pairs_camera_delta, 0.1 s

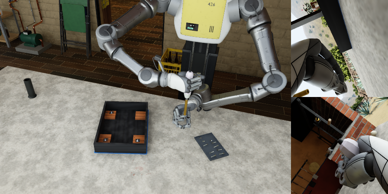R 239 -85 1008, 95 -22 22, 31 54 -78, 0, tips 23 65 114, 22 44 70, 6 43 70, -11 39 64. L 172 142 1143, -5 78 -62, 100 5 -2, 0, tips 19 -44 122, 20 -56 123, 7 -48 70, -11 -45 63. Base. Camera 863, 0 -81 -59

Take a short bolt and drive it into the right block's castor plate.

R: position x=-1 y=-1 z=+0 rotation rx=-0.2 ry=+0.0 rz=+0.6 thumb thumb_x=+1 thumb_y=+4 thumb_z=-2 index index_x=+0 index_y=+6 index_z=-8 middle middle_x=+0 middle_y=+7 middle_z=-5 ring ring_x=+0 ring_y=+7 ring_z=-7 | L: position x=-1 y=-1 z=+0 rotation rx=+0.2 ry=+0.0 rz=+0.3 thumb thumb_x=-1 thumb_y=-4 thumb_z=-1 index index_x=+0 index_y=+3 index_z=-1 middle middle_x=+0 middle_y=+0 middle_z=-1 ring ring_x=+0 ring_y=+0 ring_z=+0 | base forward=+0 left=+0 turn_left=+0.0
